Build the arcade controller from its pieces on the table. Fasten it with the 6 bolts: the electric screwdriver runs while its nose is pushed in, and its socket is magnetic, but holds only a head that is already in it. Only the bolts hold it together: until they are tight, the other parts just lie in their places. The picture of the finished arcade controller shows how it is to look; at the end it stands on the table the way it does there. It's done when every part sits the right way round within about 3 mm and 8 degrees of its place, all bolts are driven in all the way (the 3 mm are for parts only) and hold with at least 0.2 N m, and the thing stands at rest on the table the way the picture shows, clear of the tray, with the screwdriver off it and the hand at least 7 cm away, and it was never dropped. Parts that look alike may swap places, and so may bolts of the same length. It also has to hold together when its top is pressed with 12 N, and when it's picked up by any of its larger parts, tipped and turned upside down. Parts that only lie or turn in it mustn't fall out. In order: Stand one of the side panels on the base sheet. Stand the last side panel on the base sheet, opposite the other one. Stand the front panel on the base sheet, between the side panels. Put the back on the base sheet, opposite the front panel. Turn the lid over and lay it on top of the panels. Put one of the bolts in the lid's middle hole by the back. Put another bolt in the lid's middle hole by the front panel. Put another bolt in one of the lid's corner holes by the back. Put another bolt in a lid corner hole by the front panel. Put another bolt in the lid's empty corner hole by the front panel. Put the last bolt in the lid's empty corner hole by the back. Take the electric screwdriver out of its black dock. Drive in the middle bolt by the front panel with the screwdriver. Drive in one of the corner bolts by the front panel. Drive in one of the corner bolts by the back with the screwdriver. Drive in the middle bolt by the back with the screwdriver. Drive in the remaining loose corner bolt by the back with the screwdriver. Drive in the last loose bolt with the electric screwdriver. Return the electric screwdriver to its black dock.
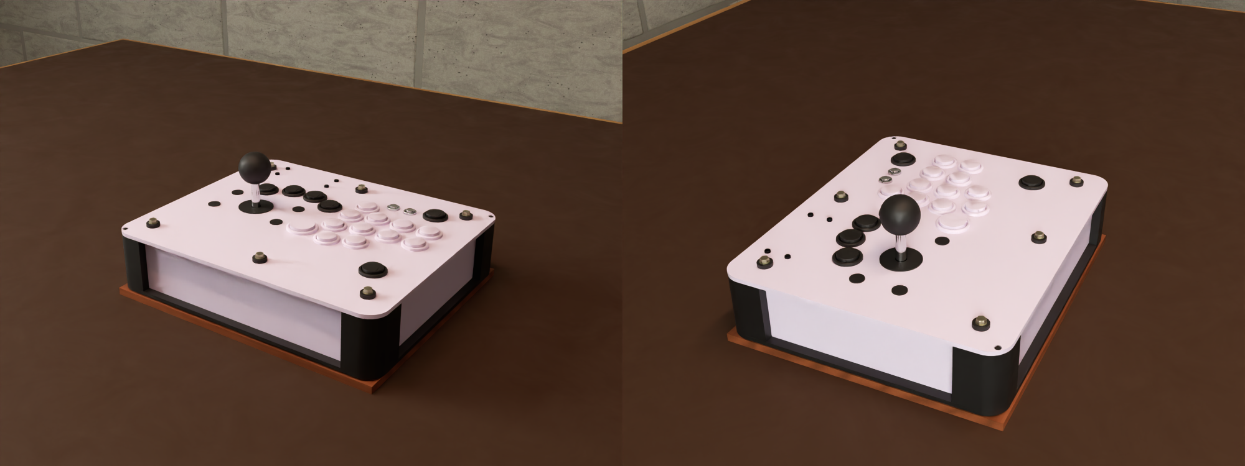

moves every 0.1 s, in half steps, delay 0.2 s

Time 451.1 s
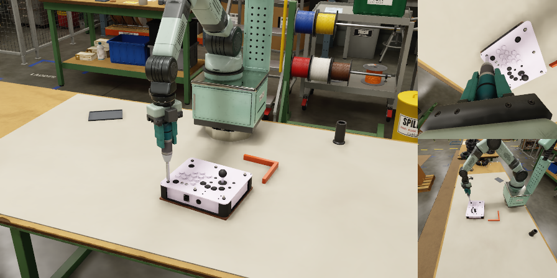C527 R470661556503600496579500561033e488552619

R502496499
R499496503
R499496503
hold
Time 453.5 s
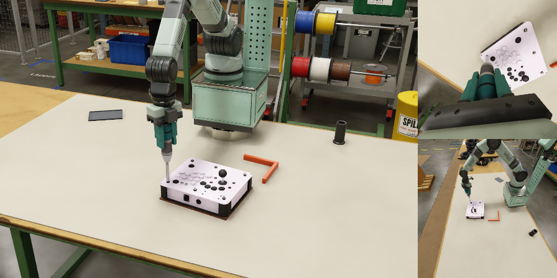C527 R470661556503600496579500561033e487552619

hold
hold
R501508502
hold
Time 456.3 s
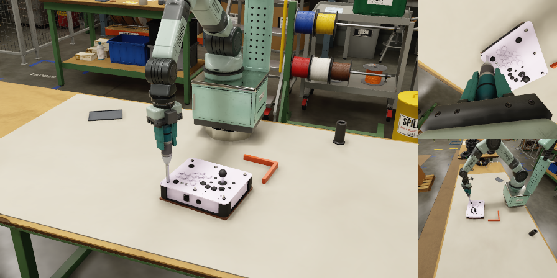C527 R470662556503600496579500561033e487552619

hold
R501508502
hold
hold
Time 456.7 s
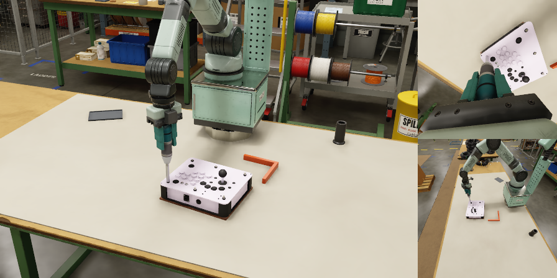C527 R470662556503600496579500561033e487552619

hold
hold
hold
hold
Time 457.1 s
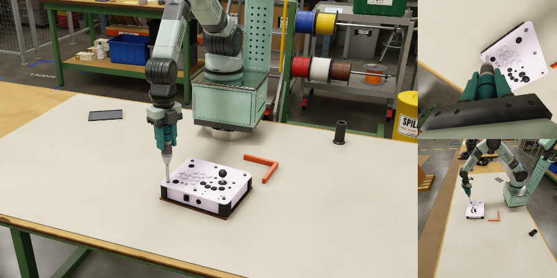C527 R470662556503600496579500561033e487552619

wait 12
R501504502
R502500499
R502492499
R504486498
R507478496e513492503
R517472489499498498500
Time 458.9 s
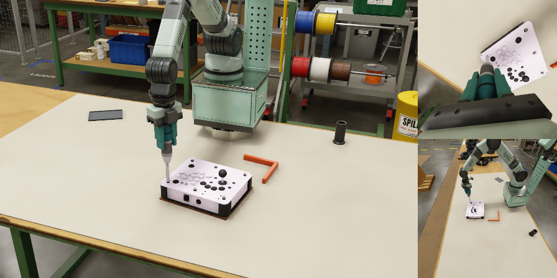C527 R470662556503600496579500561033e487552619

R529474483500494500500
R544480477500492500500
R559490470500490500500
R567498463500490500500
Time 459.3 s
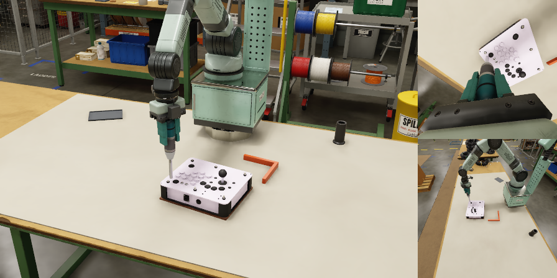C527 R473657554503600496578500562033e490550619

R561506466500490500500
R551510472500492500500
R531512482500494500500
R519508488
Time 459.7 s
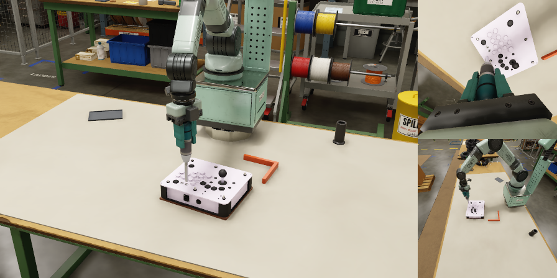C527 R486657547503600497573500568033e496552616

R508504494
hold
hold
hold
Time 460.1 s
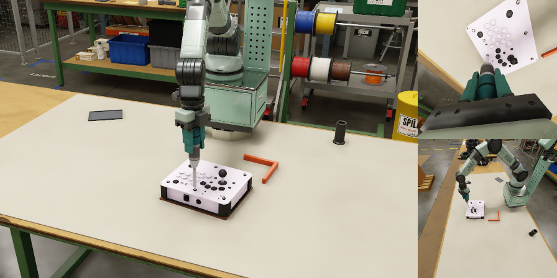C527 R491659544503600497572500570033e498554613

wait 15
R501500502
hold
R501502502
R500502500
R500504500
